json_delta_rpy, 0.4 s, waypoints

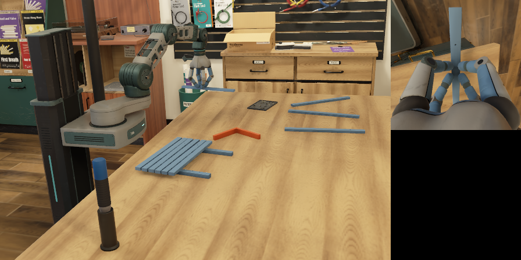R 282 630 828, 0 0 -100, 86 51 0, 22, tips 0 -21 156, 20 0 156, 0 20 155, -21 0 156. Base. Camera 994 -1667 1400, -30 90 -32, 95 30 -5

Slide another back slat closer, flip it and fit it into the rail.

{"arm": {"position": {"x": 46.0, "y": -143.7, "z": 2.0}, "rotation": {"roll": -0.3, "pitch": 0.0, "yaw": -14.9}, "grip": 0.05, "thumb": {"thumb_x": 0.0, "thumb_y": 7.4, "thumb_z": -3.1}, "index": {"index_x": -12.4, "index_y": 0.0, "index_z": -6.1}, "middle": {"middle_x": 0.0, "middle_y": -12.4, "middle_z": -5.8}, "ring": {"ring_x": 12.9, "ring_y": 0.0, "ring_z": -6.1}}}
